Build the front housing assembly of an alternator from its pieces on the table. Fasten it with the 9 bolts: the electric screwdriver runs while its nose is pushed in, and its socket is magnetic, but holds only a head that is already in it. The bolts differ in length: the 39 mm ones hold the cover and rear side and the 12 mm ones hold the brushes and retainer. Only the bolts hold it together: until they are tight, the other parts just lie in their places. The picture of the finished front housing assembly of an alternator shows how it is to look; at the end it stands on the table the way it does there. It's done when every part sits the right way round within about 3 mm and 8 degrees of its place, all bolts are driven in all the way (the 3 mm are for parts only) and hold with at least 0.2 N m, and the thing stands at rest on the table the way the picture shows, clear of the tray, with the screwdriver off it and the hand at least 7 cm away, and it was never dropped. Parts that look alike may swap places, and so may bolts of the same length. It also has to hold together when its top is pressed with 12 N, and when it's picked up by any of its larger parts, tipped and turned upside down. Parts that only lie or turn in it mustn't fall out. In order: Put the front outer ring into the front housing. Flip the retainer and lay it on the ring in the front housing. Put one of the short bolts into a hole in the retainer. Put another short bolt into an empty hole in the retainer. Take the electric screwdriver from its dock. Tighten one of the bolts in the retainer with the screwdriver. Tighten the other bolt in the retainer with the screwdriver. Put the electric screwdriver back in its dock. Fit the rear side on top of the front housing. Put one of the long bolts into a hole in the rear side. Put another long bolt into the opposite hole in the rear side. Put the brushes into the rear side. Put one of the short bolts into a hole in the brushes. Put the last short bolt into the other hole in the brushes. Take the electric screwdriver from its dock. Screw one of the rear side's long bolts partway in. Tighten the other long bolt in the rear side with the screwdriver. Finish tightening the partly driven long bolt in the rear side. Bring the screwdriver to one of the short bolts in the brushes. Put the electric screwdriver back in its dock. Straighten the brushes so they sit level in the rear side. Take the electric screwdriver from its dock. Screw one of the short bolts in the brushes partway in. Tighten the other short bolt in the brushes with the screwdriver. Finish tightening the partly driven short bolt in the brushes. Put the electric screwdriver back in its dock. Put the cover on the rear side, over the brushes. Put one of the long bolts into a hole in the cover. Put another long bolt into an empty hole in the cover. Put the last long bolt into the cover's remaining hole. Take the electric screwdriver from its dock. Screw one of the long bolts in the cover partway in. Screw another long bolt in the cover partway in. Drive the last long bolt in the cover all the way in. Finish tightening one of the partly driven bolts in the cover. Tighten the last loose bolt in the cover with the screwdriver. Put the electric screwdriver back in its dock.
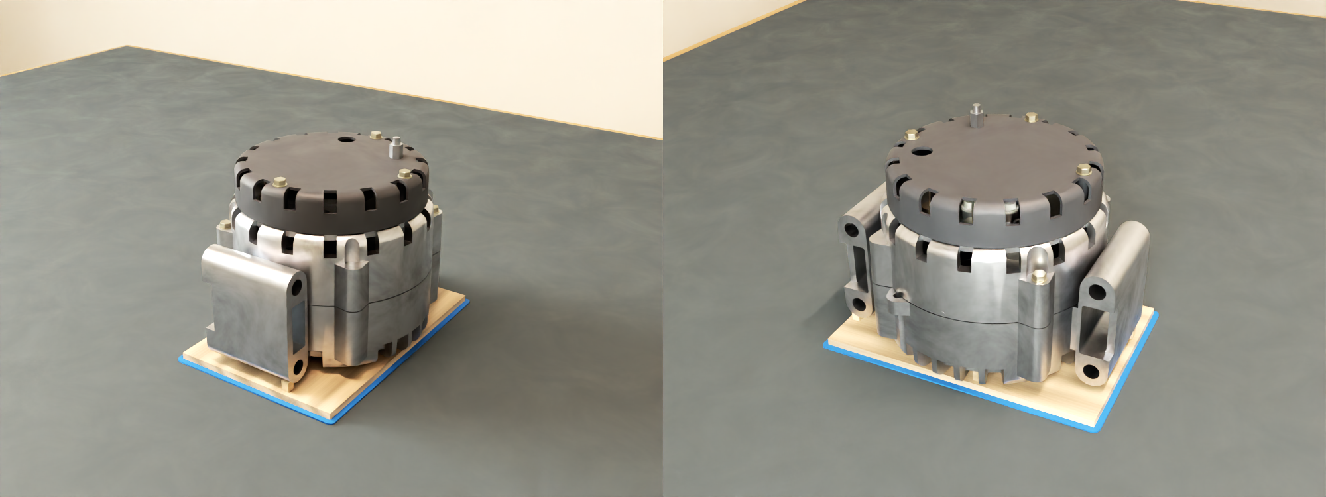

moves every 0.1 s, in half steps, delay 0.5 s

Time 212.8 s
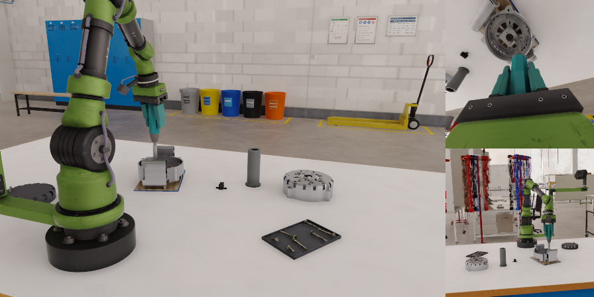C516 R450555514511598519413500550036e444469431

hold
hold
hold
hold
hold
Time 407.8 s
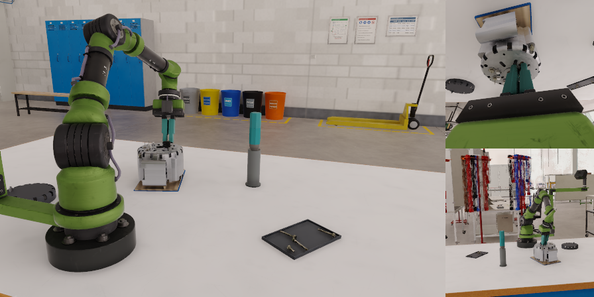C516 R459568512500594466600500500008e432489463

R498502502
R498506502
R500506500
hold
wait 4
R500502500
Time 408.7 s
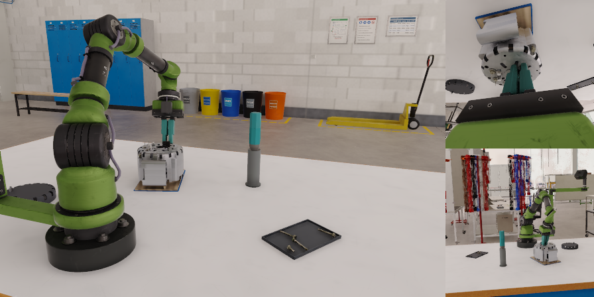C516 R459569513500594466600500500008e432490464

hold
R500502500
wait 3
R500500500500500500515
R500500500500500500506
hold
hold
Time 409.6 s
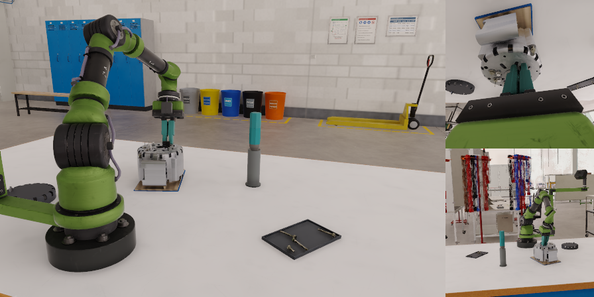C516 R459569513500594466600500500008e432490464

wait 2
R500498500
R500486500
R498470500500500500526
R500470498508500500500
R500478498518500500500
R501482496527500500500
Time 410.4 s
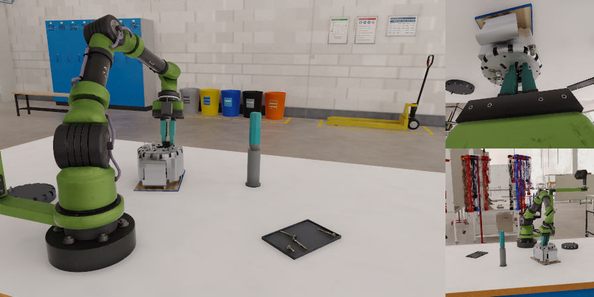C516 R459569513500594466600500500014e432490464

R501482496533500499500
R502480498537500500500
R502480498537500500500
R498480498537500500500
R498480498533500499500
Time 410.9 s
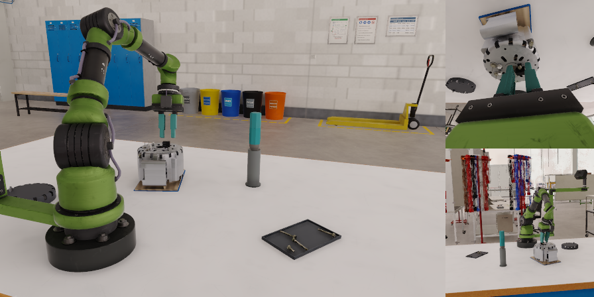C516 R459564512500596472600500500031e432485459

R500482498527500500500
R502486498518500500500
R500492500510500500500
hold
R500500500
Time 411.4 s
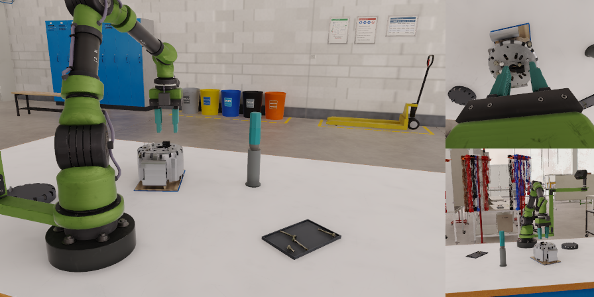C516 R459558512500600506600500500040e432473441

hold
hold
hold
hold
hold
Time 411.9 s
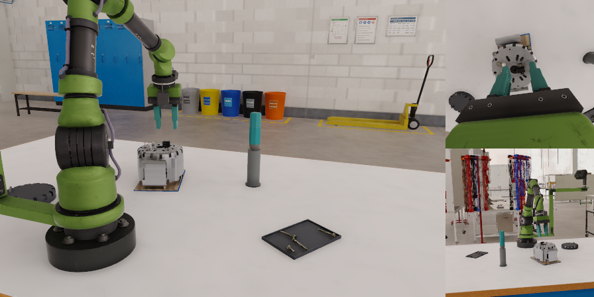C516 R459555511500598521600500500040e434470432

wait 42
R500500500500500500492
R505500497500494498500
R512500492502486498500
R520500486506476499500
R527502482506470499500
R529504480506466499500
R529502480509464498500
R530500478508462500500
R531502474508462500500
R529504474508462502500
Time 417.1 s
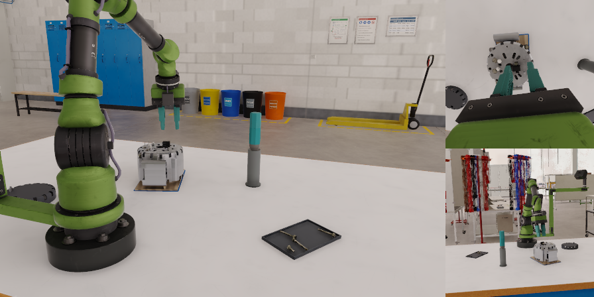C516 R463556509498597523599499513032e435469431

R528504476508462502500
R528506476508464502500
R529506474508464502500
R529506472507462504500
R529506472507462504500
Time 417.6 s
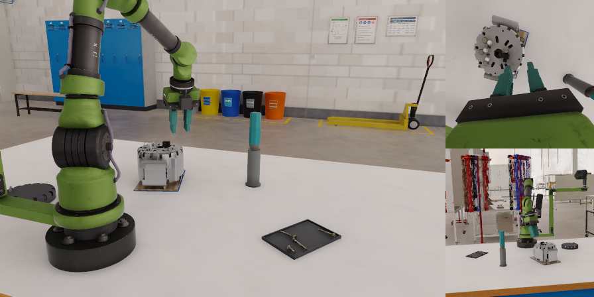C516 R471556503489595529589496546032e440468427

R527506471507462504500
R525506471507462504500
R525506471507462506500
R528508469505462505500
R528508469505462505500
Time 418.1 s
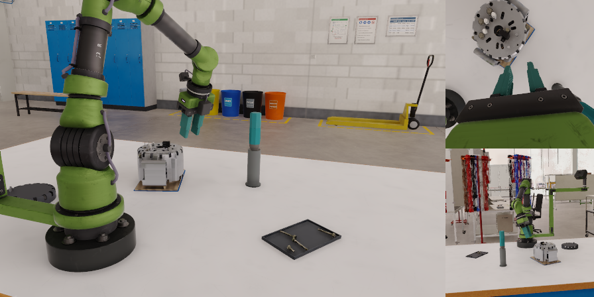C516 R479558496476593529568494573032e444469428

R526508467505462507500
R526508467505462507500
R526508467505462507500
R526508465503462507500
R527508463502464509500
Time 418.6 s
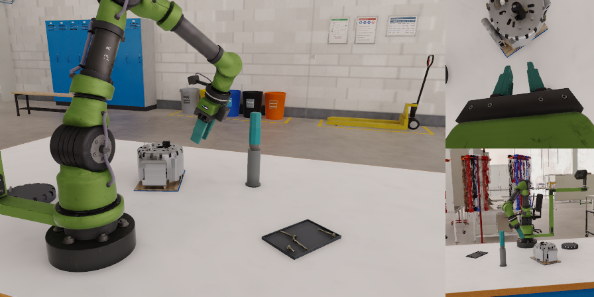C516 R486560487462589524538491592032e451471433

R525508463502464509500
R525508463500462508500
R523510462500462508500
R523512460500464508500
R524512458500464508500
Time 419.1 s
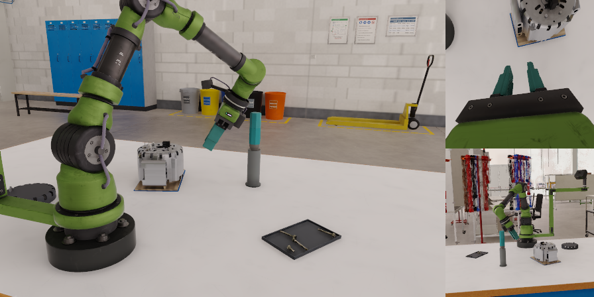C516 R493562478450586512505489599032e461476438

R524510458498462508500
R524510458498462508500
R524510458498462508500
R524510458496462507500
R526510459496464507500
